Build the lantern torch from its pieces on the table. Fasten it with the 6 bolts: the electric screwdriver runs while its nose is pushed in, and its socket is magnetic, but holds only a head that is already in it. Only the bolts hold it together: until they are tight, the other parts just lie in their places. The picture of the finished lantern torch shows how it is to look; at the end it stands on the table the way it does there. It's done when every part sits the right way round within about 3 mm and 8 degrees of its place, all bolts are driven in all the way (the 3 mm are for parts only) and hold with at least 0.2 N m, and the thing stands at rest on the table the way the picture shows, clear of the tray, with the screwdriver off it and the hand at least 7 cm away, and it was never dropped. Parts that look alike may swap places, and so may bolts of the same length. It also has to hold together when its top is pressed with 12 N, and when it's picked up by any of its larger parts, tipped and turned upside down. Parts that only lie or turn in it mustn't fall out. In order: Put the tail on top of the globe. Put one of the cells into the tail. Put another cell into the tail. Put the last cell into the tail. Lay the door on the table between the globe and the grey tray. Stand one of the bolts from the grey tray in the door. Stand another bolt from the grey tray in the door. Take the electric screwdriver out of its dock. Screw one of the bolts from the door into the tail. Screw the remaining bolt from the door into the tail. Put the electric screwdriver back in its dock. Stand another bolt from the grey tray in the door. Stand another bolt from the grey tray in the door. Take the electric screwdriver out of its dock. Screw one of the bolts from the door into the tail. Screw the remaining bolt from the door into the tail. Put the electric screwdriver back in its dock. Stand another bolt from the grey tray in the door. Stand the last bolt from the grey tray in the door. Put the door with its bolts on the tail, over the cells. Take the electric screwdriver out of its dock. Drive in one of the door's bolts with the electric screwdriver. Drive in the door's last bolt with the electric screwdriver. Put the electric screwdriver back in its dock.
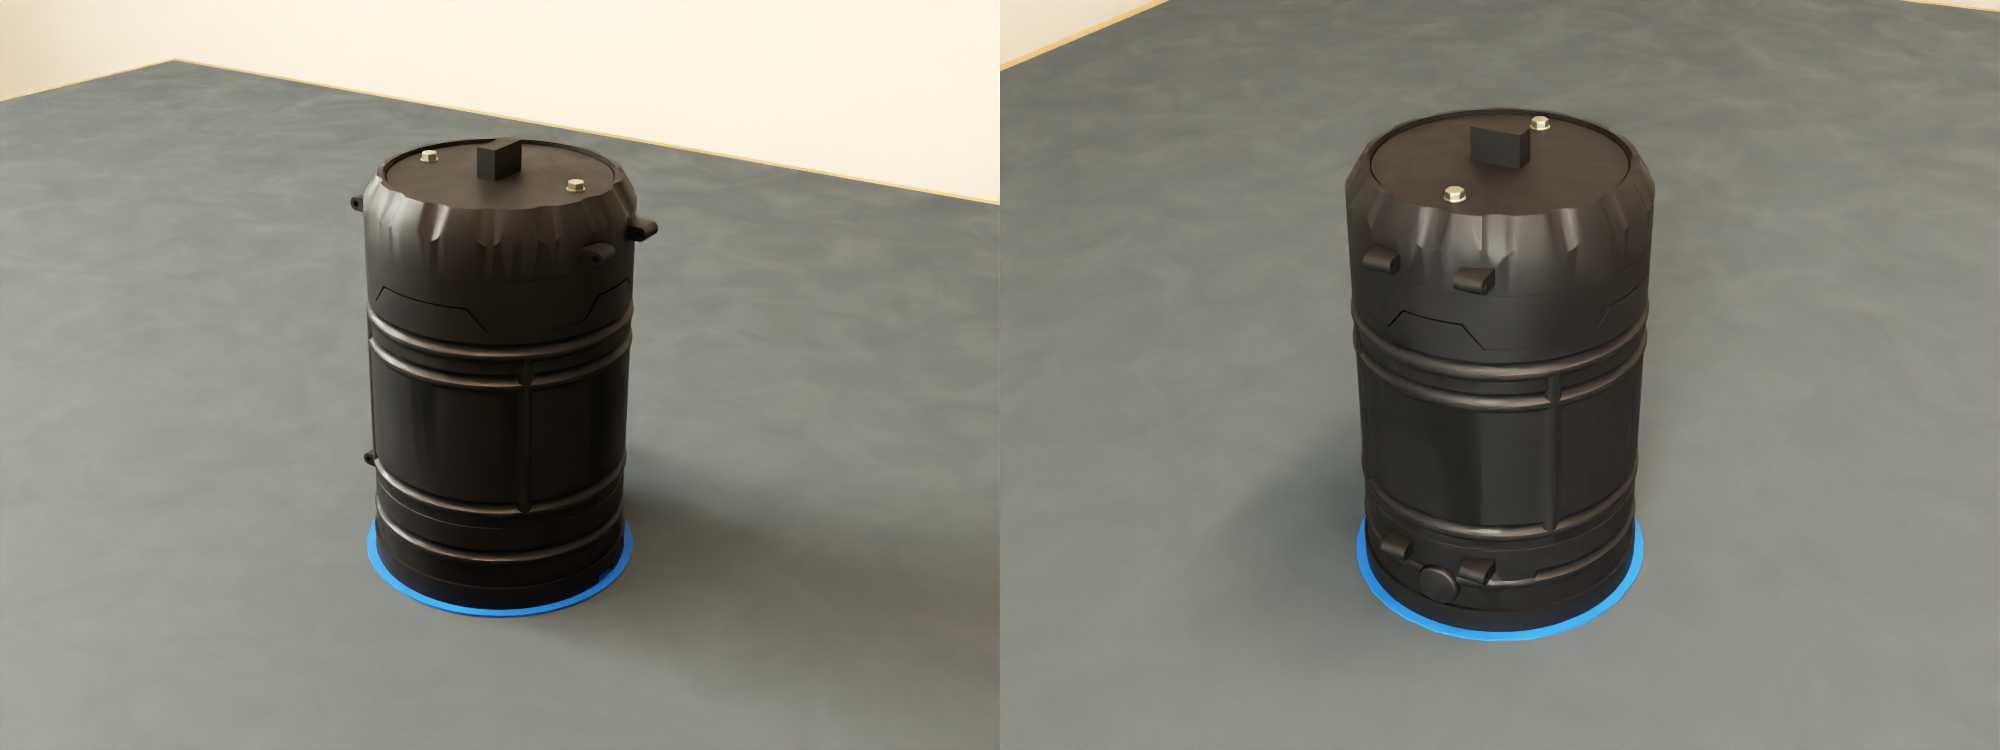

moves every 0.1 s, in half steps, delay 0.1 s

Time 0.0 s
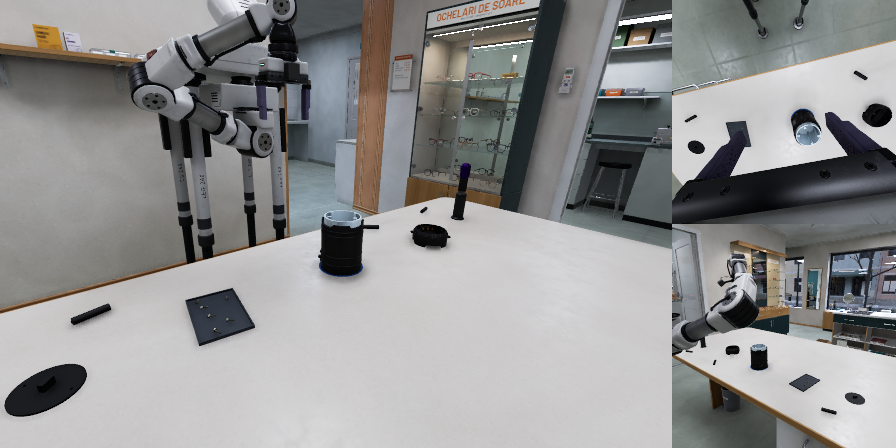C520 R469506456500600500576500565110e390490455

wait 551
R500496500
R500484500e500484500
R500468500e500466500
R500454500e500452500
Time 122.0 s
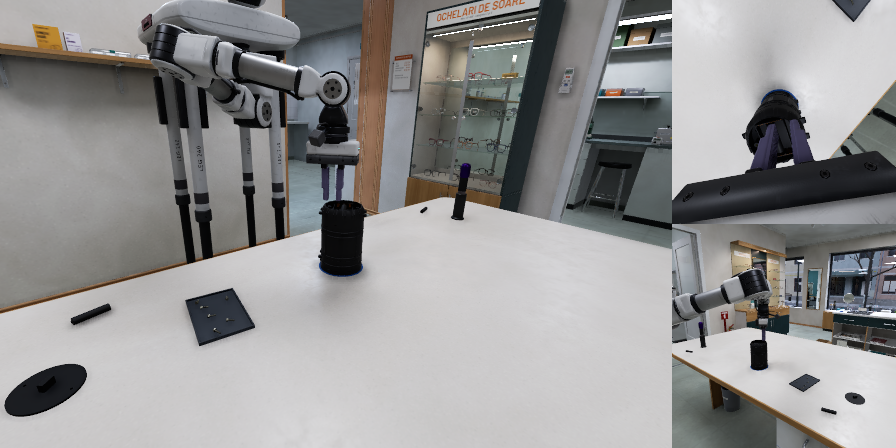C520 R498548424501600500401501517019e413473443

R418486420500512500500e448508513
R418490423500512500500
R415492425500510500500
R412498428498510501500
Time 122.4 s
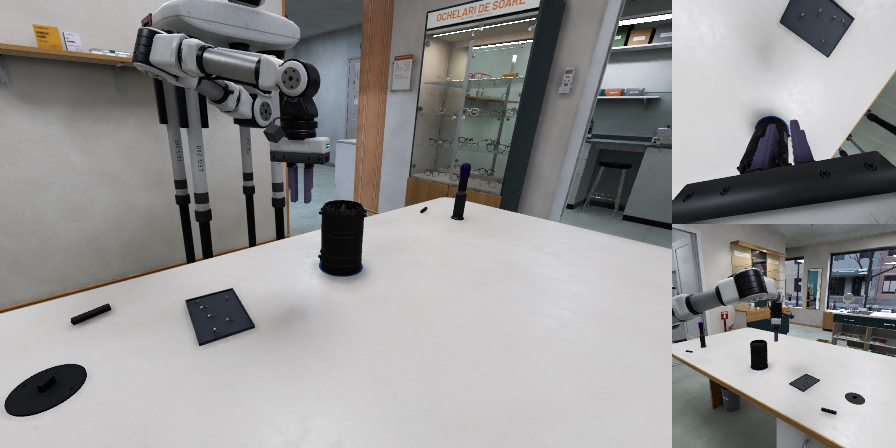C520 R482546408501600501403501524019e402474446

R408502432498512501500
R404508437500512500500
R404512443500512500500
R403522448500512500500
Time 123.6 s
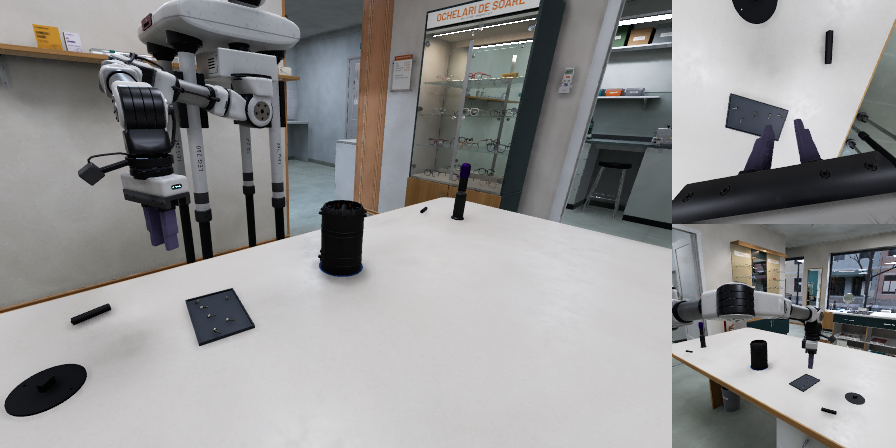C520 R420563380501600500412501548029e376487457

R404546480498510501500
R404546480498510501500
R402546478498512501500
R414556482500510500500
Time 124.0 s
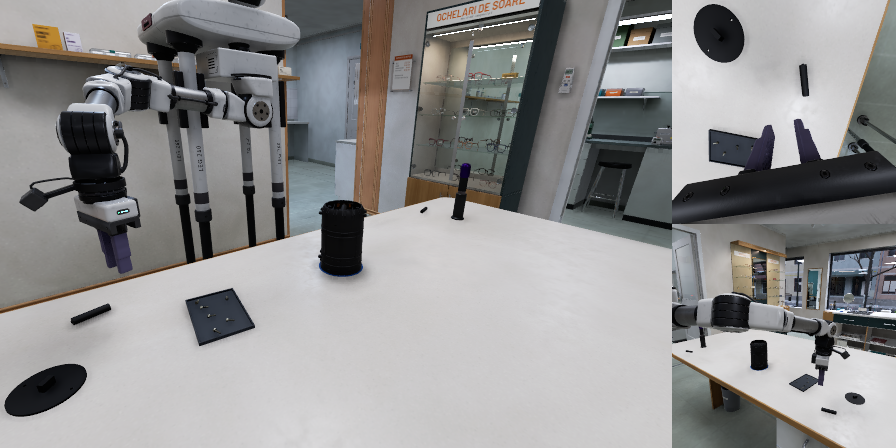C520 R403572376501600500415501553029e373491459

R431562487500508500500
R459562495
R482552500
R496532501
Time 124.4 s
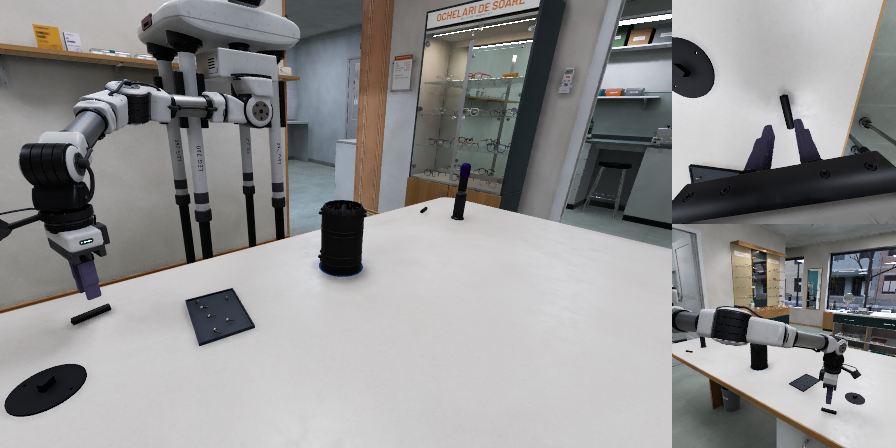C520 R391584374501600500418501557029e372499460

hold
hold
R500500500
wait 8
R497510500
R494526500500502500500
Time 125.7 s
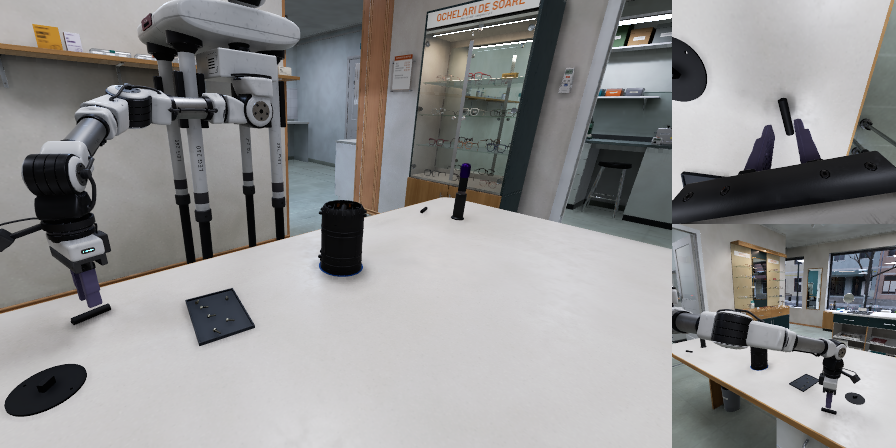C520 R390586374501600500418501557029e372502459

R494536500
R497536500
R499526498
hold
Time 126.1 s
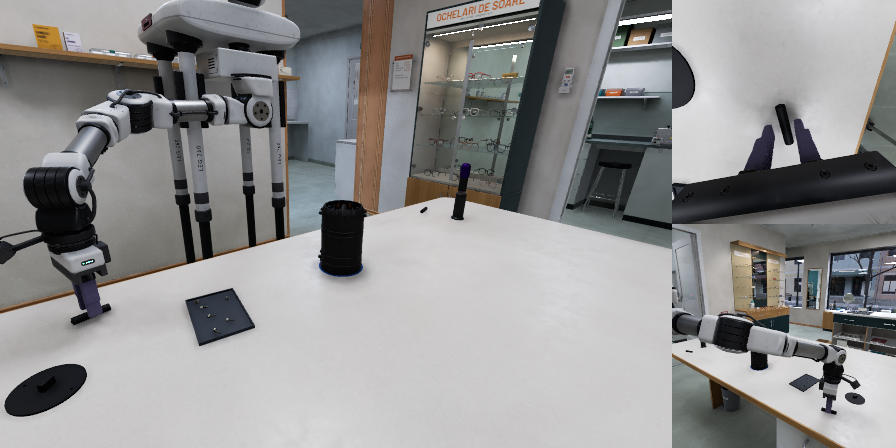C520 R389593374501600500418501558029e373506459

R500502500
R500498500500500500497
hold
R500500500
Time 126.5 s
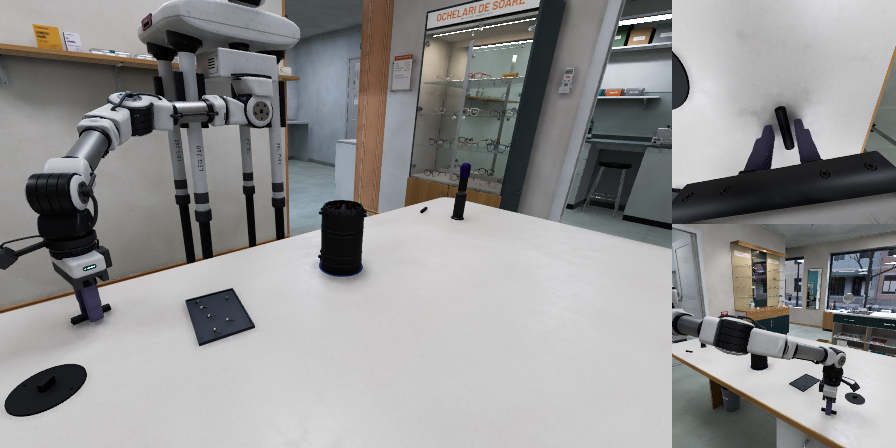C520 R389594374501600500418501558029e373506459

hold
R500500500500500500497
hold
R500500500500500500497
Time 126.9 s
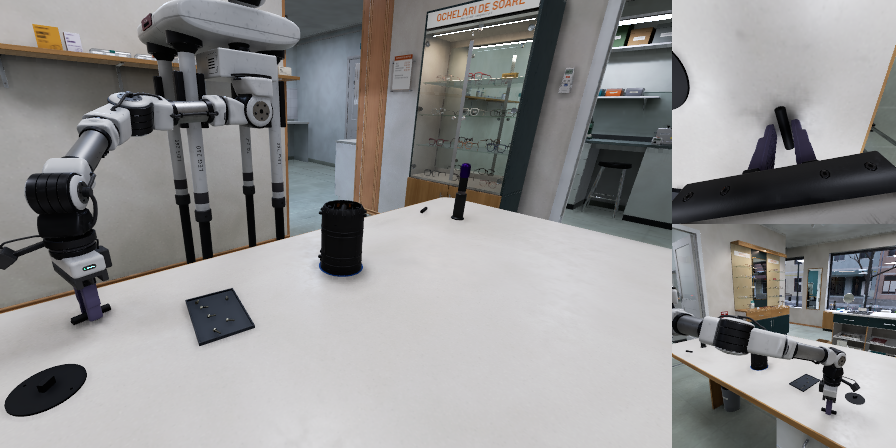C520 R389594374501600500418501558023e373506459

hold
R500500500500500500497
hold
R500500500500500500497
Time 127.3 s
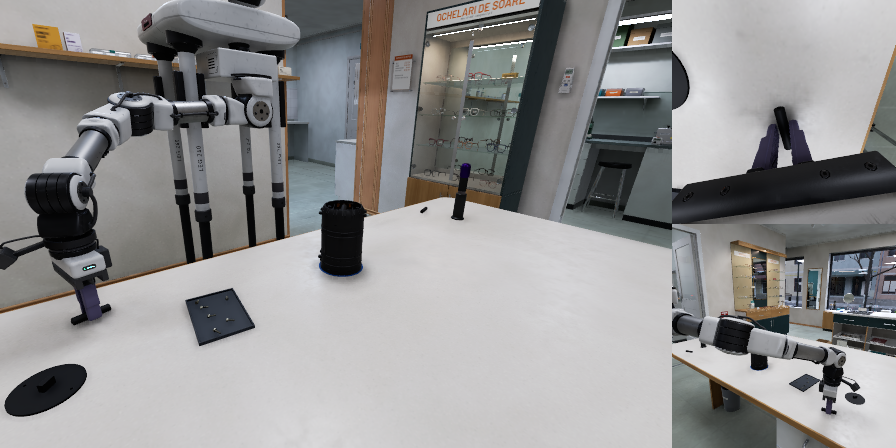C520 R389594374501600500418501558017e373506459

hold
R500500500500500500497
hold
R500500500500500500497
R500500500500500500497
hold
R500500500500500500497
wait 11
R501488502
R504468502500496500500
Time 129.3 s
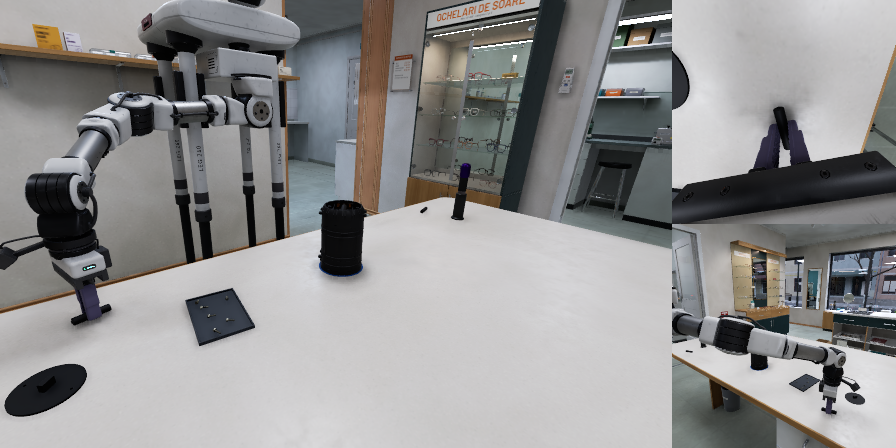C520 R389594374501600500418501558014e373506459

R519446510500494500500
R544434523499490498500
R567432535500488497500
R585438541500488497500e489458515
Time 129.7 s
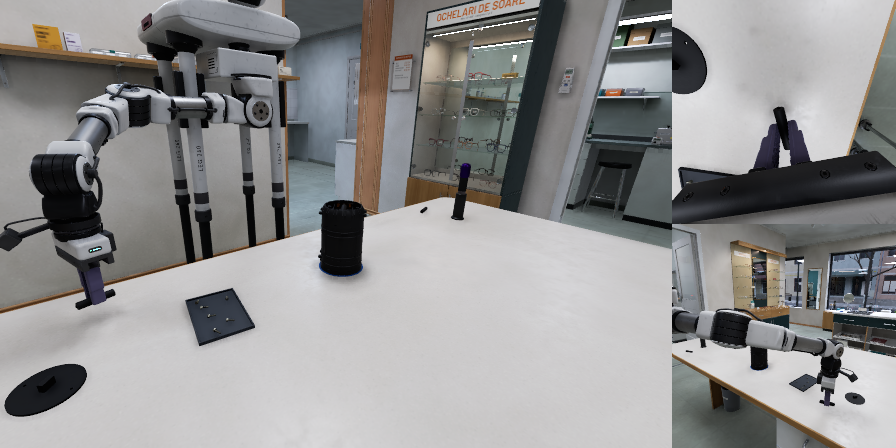C520 R394585376501600500416501554014e370500461

R592442543500488497500
R594444546502488499500
R596442547502488499500
R596446547500488497500
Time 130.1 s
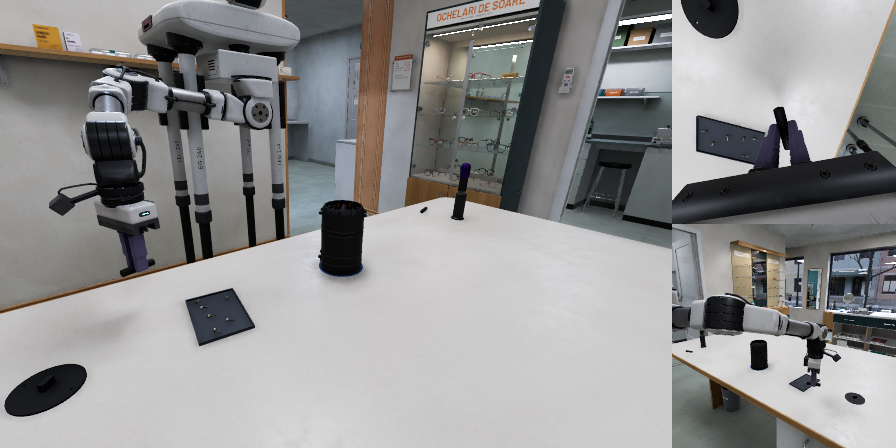C520 R411572385502600499412502547014e369491463

R597448546500488497500
R597450546500488497500
R600454546500488497500
R600458549500488497500e523478483
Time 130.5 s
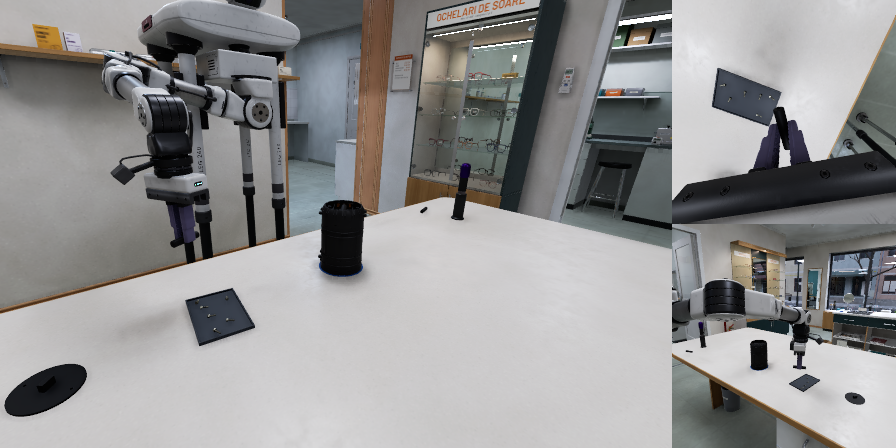C520 R433560396504600499408504538014e373481462

R604462548500488497500
R604466548500488497500
R602472549500488497500
R604472551500488497500
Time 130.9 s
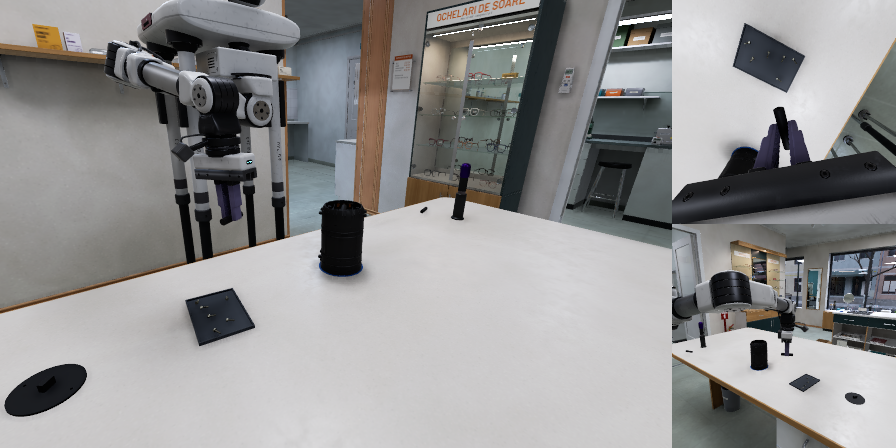C520 R454553406505600499405505530014e380477457

R604476551500488497500
R605480550500488497500
R605486550500488497500
R605488550499488498500
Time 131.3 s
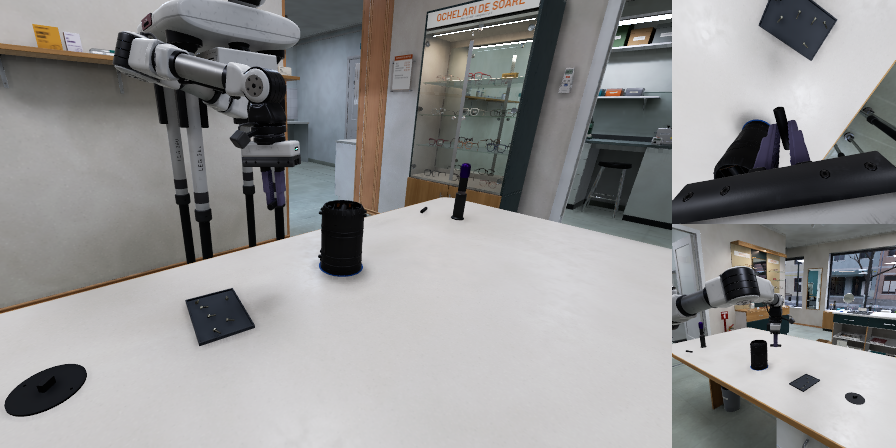C520 R473549415507600500403507523014e388474453

R605488552499488498500
R607488551499488498500
R605492550500488497500
R601498548500488497500
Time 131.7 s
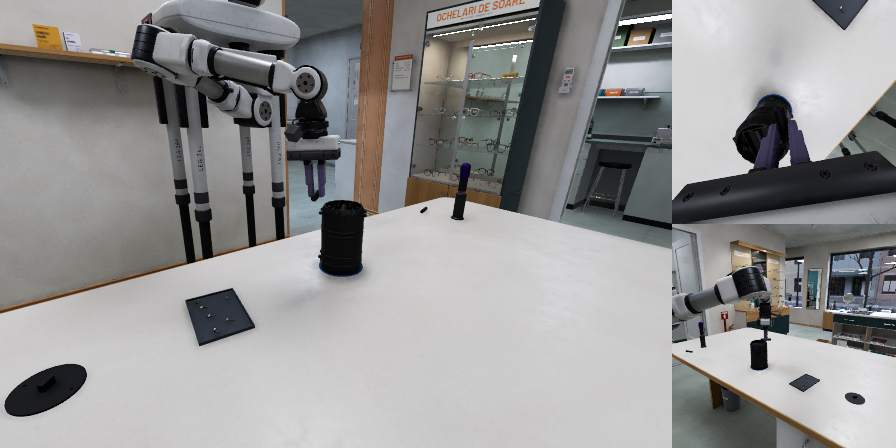C520 R494546425507600500401507515014e403472446

R579512538500490497500
R545530522
R516534510499498498500
hold
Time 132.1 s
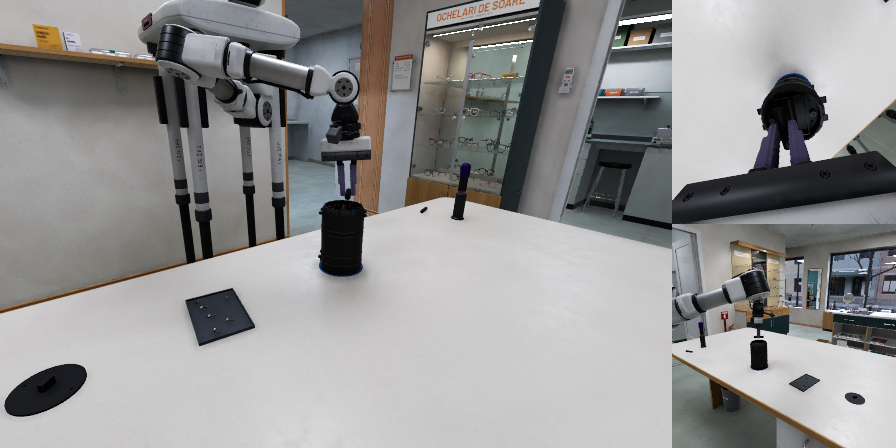C520 R510548433509600500401509508014e417474442

hold
hold
hold
hold
hold
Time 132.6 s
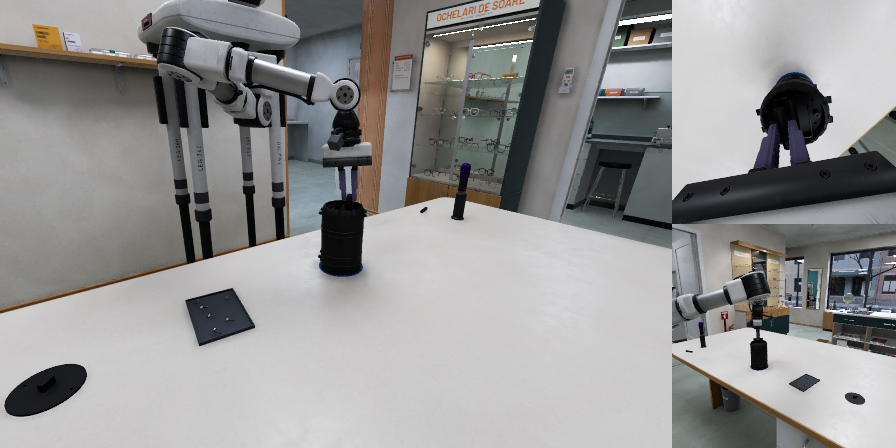C520 R511551433509600500401509508014e417475442

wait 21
R502504499
R502510499500502500500
R500514500
R500516500e499514496
R500514500
